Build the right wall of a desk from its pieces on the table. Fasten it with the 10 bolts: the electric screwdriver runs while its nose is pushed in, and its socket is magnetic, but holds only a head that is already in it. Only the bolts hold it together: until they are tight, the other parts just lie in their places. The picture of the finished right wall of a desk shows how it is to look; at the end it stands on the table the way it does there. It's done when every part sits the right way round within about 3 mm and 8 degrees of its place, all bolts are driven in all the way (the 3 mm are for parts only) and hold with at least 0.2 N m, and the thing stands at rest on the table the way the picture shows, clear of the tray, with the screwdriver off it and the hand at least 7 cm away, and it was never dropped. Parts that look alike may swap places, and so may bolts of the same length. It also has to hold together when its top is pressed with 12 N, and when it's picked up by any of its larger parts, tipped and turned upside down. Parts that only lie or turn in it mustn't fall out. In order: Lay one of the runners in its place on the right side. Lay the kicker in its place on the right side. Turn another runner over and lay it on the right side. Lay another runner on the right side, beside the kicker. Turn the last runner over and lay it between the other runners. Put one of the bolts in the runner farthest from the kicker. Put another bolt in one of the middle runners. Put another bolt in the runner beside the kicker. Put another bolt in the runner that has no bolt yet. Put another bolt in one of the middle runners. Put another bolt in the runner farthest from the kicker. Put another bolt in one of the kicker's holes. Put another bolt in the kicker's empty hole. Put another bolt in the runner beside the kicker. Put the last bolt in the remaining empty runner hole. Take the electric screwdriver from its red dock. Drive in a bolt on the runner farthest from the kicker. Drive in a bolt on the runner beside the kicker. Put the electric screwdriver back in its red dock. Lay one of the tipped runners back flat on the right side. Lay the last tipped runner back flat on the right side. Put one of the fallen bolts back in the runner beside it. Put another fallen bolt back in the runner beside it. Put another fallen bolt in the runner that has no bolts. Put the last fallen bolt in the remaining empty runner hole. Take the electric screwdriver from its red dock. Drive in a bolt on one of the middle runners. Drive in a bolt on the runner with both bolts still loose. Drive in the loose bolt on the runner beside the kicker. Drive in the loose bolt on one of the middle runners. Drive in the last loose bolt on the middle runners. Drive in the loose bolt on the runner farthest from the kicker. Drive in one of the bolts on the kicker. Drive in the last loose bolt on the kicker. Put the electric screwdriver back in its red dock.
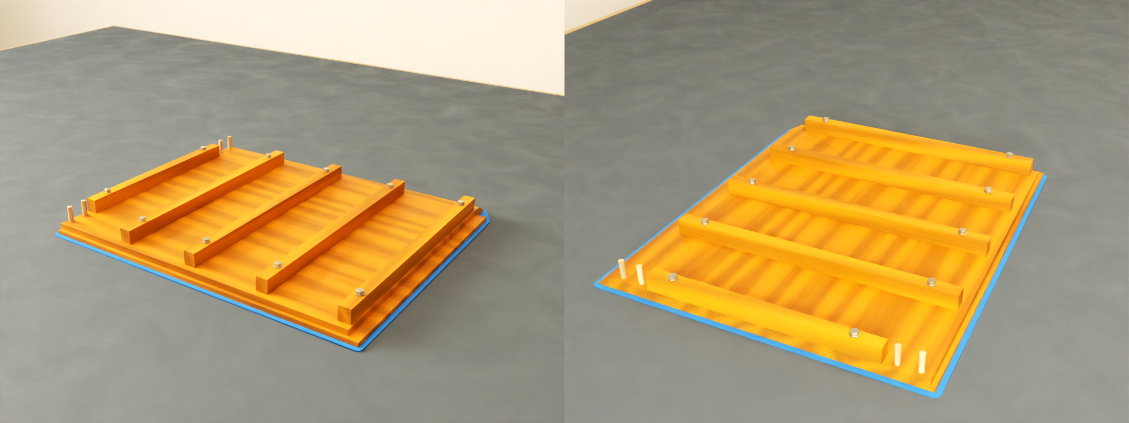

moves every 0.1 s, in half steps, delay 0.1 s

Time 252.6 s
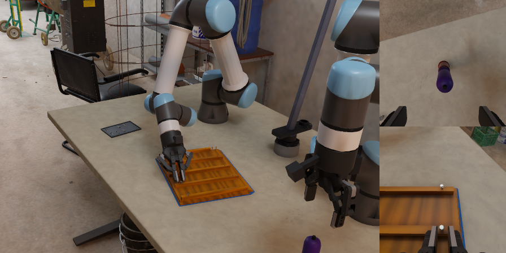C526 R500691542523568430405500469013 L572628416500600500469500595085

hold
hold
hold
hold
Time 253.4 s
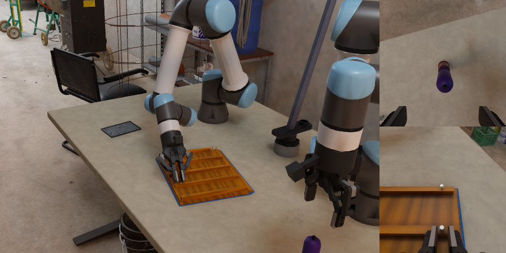C526 R500691542523568430405500469013 L572628416500600500469500595085

hold
hold
R500496500
R500490503
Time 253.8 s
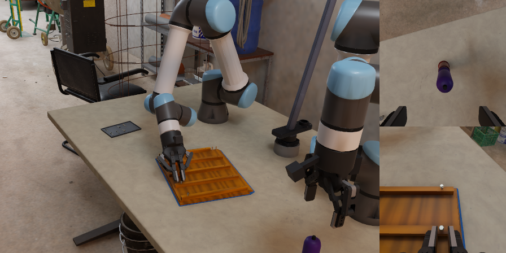C526 R500691542523568430405500469013 L572628416500600500469500595085

R498480507
R495468510
R489464521503498500500
R479466537507496502500
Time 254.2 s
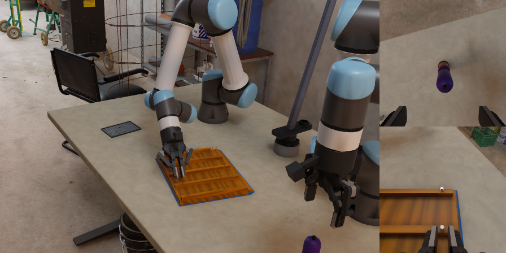C526 R499687544523568430405500469013 L572628416500600500469500595085

R467476553511494503500
R456488568515492505500
R450498579517492507500
R447498585518490508500
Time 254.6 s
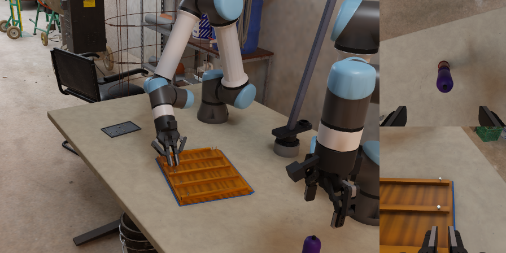C526 R493681555524573436406500465013 L572628416499600500469500595085

R447500585519490507500
R445502583519490507500
R447502582519490507500
R447500582521490508500
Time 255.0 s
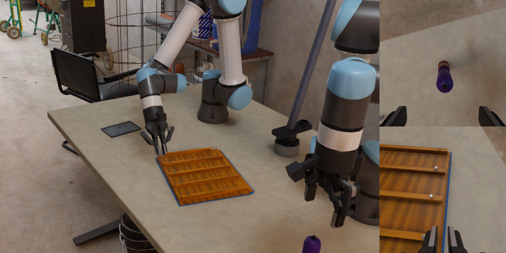C526 R481681573524581447409500458013 L572628416499600500469500595085

R445500583519490510500
R447502582519490510500
R445502583519490510500
R444500584519490510500
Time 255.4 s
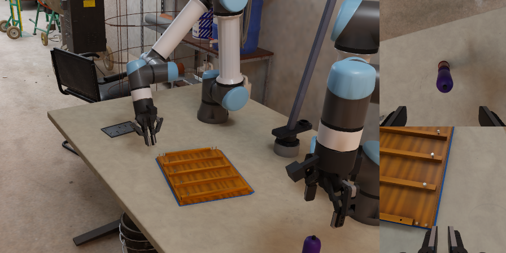C526 R470682591522588459412500452013 L572628416499600500469500595085

R447502585518490511500
R447502585518490511500
R445502583518490511500
R445502583518490511500
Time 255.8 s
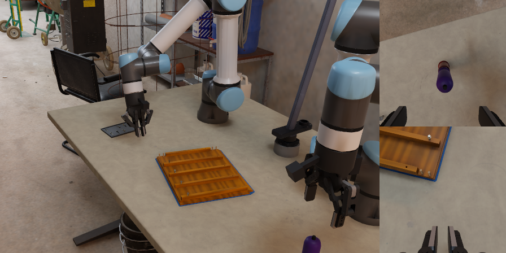C526 R459682610518594471416499446013 L572628416499600500469500595085

R444500584518490511500
R443500583518490511500
R444500582518490511500
R445500583516490512500
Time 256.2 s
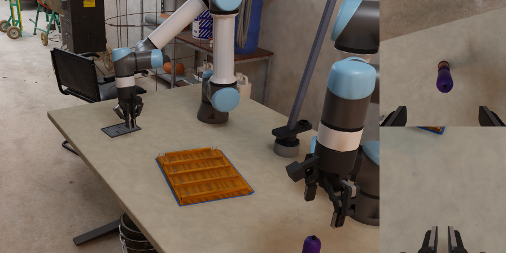C526 R447682628512598483420500440013 L572628416499600500469500595085

R445502583516492512500
R446506578516492512500
R451510568513492512500
R463514554511494509500
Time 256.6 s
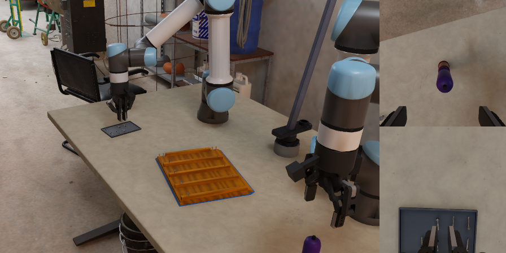C526 R436682645505600494425500434013 L572628416499600500469500595085

R477516537508496506500
R488514519
R495510507503498503500
hold
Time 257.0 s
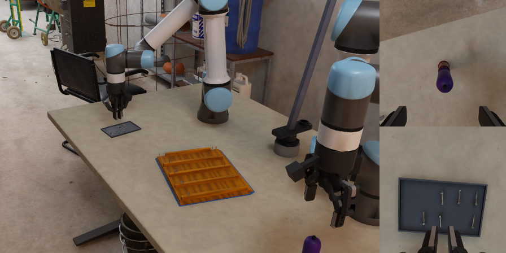C526 R431685654501600499427500432013 L572628416499600500469500595085

R500502500501500501500
hold
R500500500
hold
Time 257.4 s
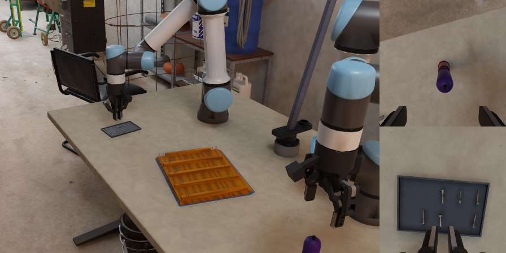C526 R430686654500600500427500431013 L572628416500600500469500595085

hold
hold
hold
hold
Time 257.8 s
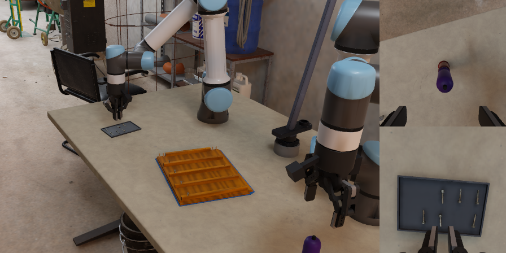C526 R430686654500600500427500431013 L572628416500600500469500595085

hold
hold
hold
hold
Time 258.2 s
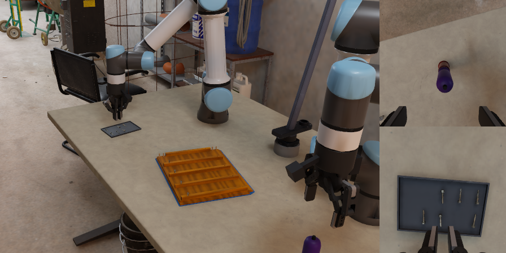C526 R430686654500600500427500431013 L572628416500600500469500595085

hold
hold
R500502497503500503500
R503502495507500507500
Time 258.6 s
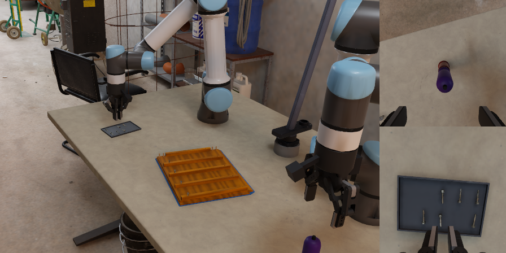C526 R430686654500600500427500431013 L572628416500600500469500595085

R509506492513500512500
R512510489519500518500
R514512485523500523500
R514512485526502523500
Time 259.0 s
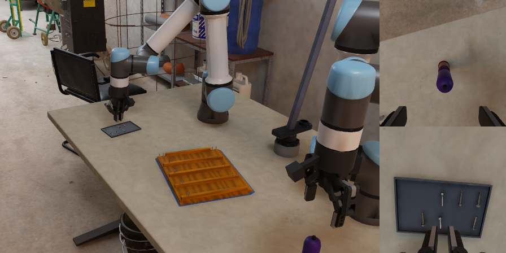C526 R432687652491599509427500431013 L572628416500600500469500595085

R515512484526502523500
R517514483524500524500
R517514483524500524500
R518514484526500523500
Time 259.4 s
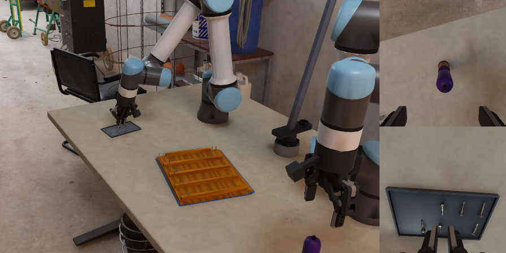C526 R435690649475593527427500432013 L572628416500600500469500595085

R515512484521500521500
R512512487519500518500
R507514493512500511500
R503514497507500505500
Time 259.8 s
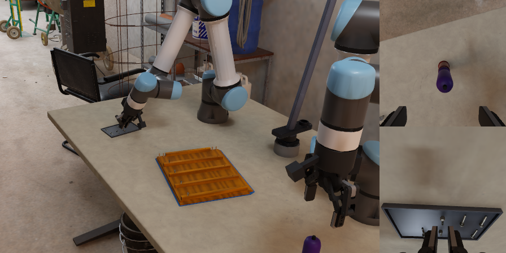C526 R438692646461582542427500432013 L572628416500600500469500595085

R500512500503500503500
R500508500
R500504500
hold
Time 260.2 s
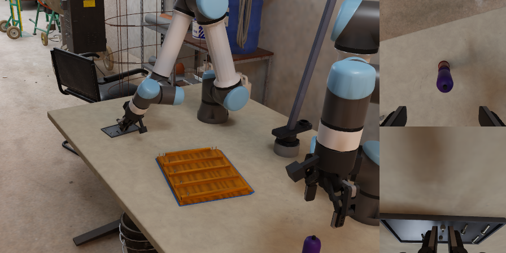C526 R439694645459580544427500432013 L572628416500600500469500595085

hold
R500502500500500500493
R500502500500500500493
R500502500499500499494
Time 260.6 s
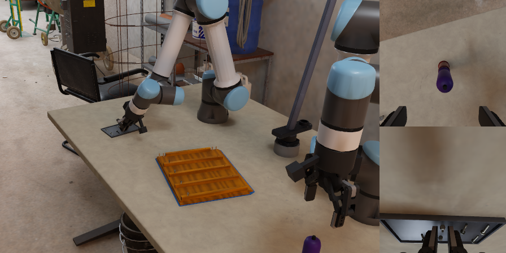C526 R439695645459580544427500432006 L572628416500600500469500595085

hold
hold
hold
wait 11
R501498501
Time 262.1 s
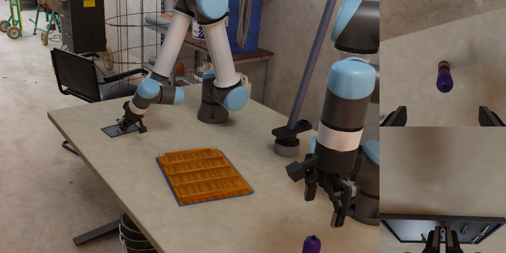C526 R439695645459580544427500432006 L572628416500600500469500595085

R500492503
R500478500
R503464497
R510458491497502497500
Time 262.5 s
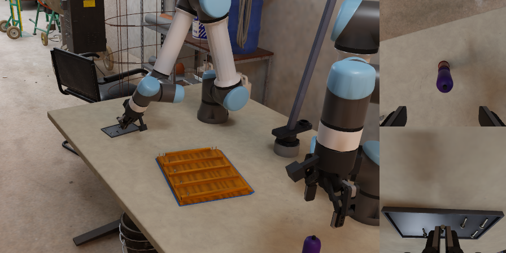C526 R439691645459580544427500432006 L572628416500600500469500595085

R525458480493504493500
R543466464488504487500
R561476448483506483500
R573486441477508480500
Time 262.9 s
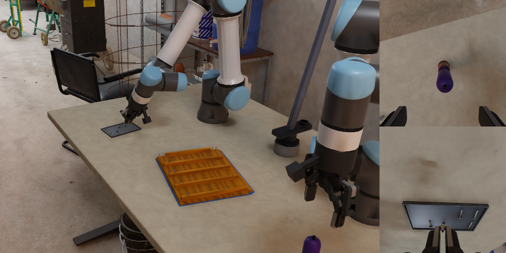C526 R446683640465585540425500434006 L572628416500600500469500595085

R577490437476510479500
R577494439474510477500
R579496438474510477500
R580494437473508479500
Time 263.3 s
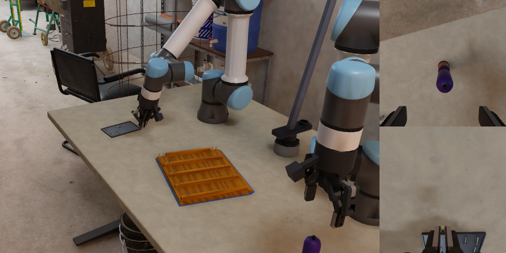C526 R463681626480595526420500439006 L572628416500600500469500595085

R580492437473508479500
R580492437473510479500
R579494435471510480500
R579494435473508481500
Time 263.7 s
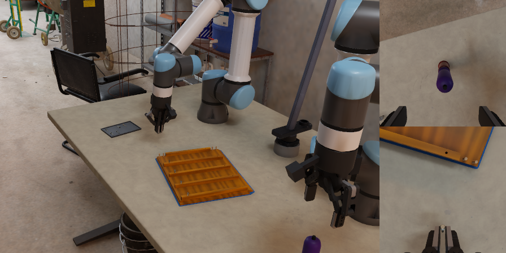C526 R480680612495600508416500445006 L572628416500600500469500595085

R579494435473508481500
R578492434471510483500
R578492434470510481500
R578492434470508481500
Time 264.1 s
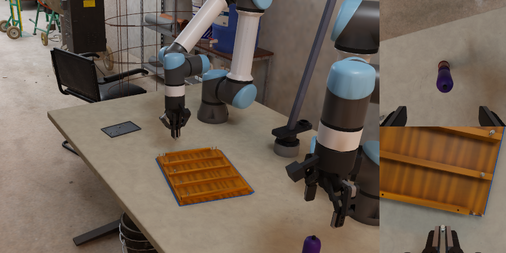C526 R497678598506599488413500451006 L572628416500600500469500595085

R578492434470508484500
R576492435470508484500
R577492437470508484500
R577492437468508485500
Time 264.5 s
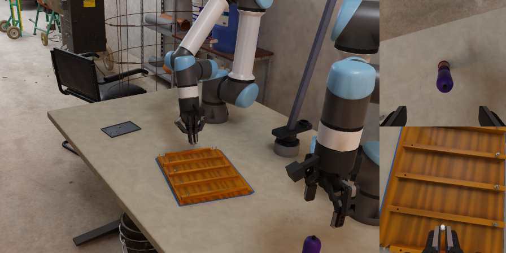C526 R513676584516593468410500457006 L572628416500600500469500595085

R579492435468510485500
R579490435468510485500
R580490437468508485500
R574494439468508488500
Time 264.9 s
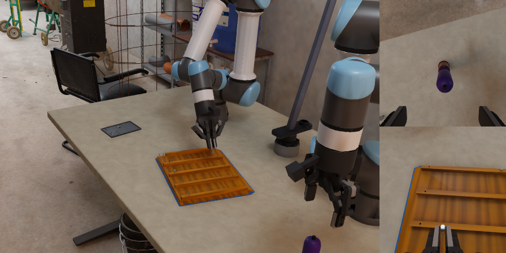C526 R530674570521583448407500463006 L572628416500600500469500595085

R569504442471508488500
R557512452476506492500
R540520467483504493500
R524524482488502495500
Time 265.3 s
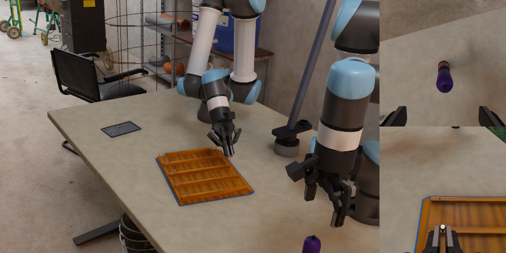C526 R543675559522571433405500468006 L572628416500600500469500595085

R509522495
R501516499
hold
R500502500
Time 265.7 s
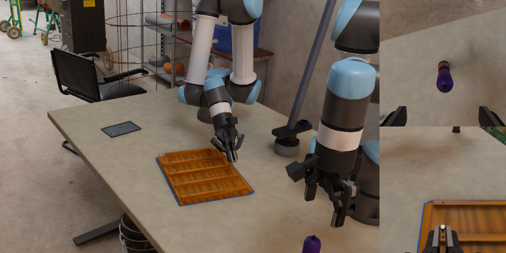C526 R545679557523568430405500469006 L572628416500600500469500595085

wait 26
R500502500
R499508499
R497518500
R499530501
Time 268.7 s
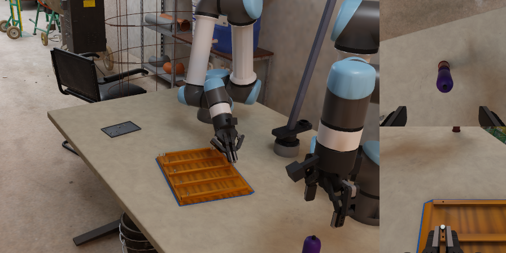C526 R545680557523568430405500469006 L572628416500600500469500595085

R500536500
R500534500
R500528500
R500518500
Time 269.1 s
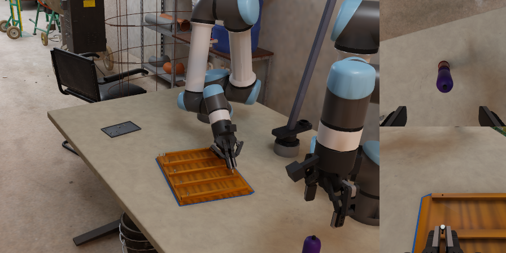C526 R545687557523568430405500469006 L572628416500600500469500595085

R501510499
R500506500
R500504500
hold
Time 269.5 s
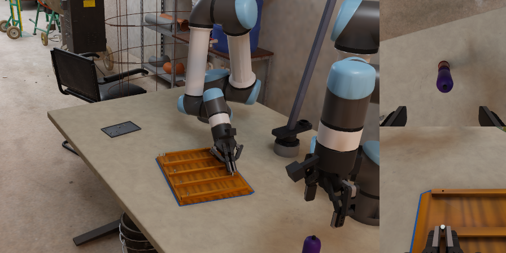C526 R545689557523568430405500469006 L572628416500600500469500595085

hold
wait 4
R500502500
R500504500
R500504500
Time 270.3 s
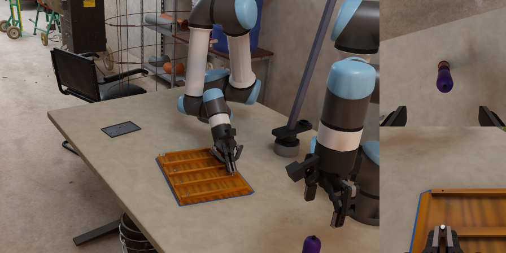C526 R545690557523568430405500469006 L572628416500600500469500595085

R500504500
R500504500500500500514
R500502500500500500507
hold
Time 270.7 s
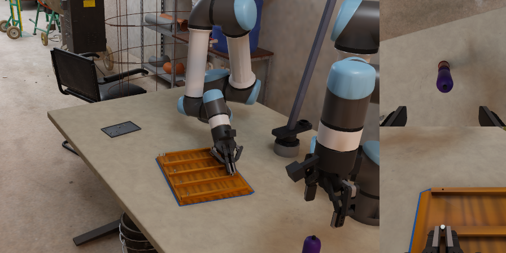C526 R545690557523568430405500469009 L572628416500600500469500595085

hold
hold
hold
hold
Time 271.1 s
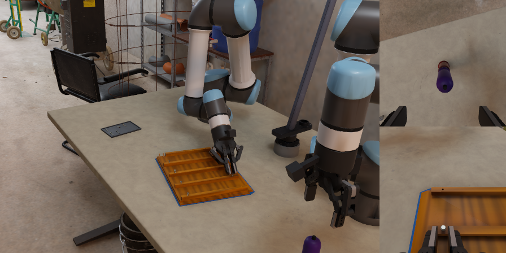C526 R545691557523568430405500469013 L572628416500600500469500595085

hold
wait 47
R500498500
R500490503
R497478505
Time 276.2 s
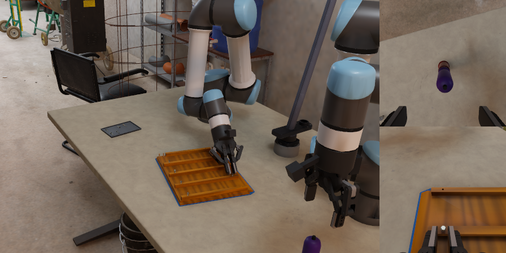C526 R545690557523568430405500469013 L572628416500600500469500595085

R492466509
R483462520504498502500
R470466532507496502500
R452474545508494503500
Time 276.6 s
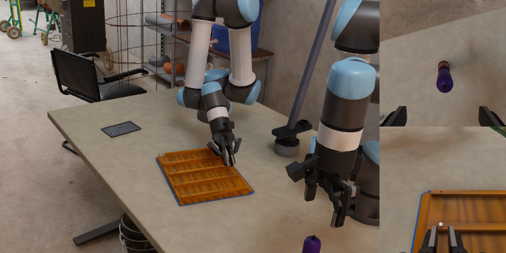C526 R543683561523569431405500468013 L572628416499600500469500595085

R434486556512494505500
R424496562515492505500
R422502566517492507500
R424502568517492507500
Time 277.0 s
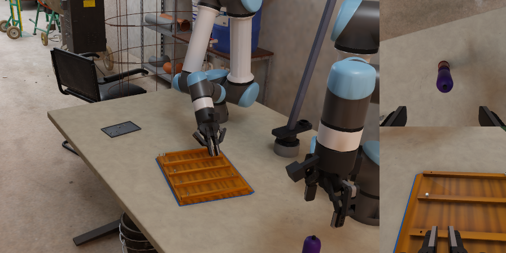C526 R528681573524575438407500463013 L572629416499600500469500595085

R424504568517492507500
R421504568518492508500
R417502569518492508500
R418502567518492508500
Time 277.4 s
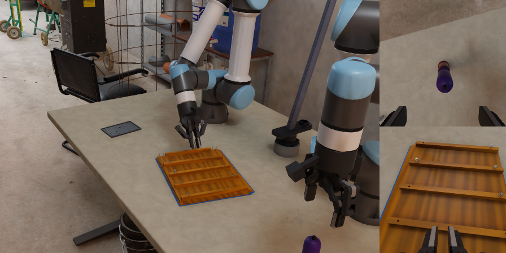C526 R512681588524582448409500458013 L572628416499600500469500595085

R420502566518490508500
R422502566518490508500
R421498565516492509500
R420498566516492509500
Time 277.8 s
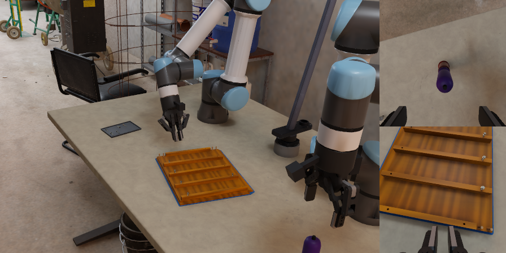C526 R495682602523588458412500452013 L572628416499600500469500595085

R420500566516492509500
R420502566516492509500
R421502565516492509500
R420500566516490509500
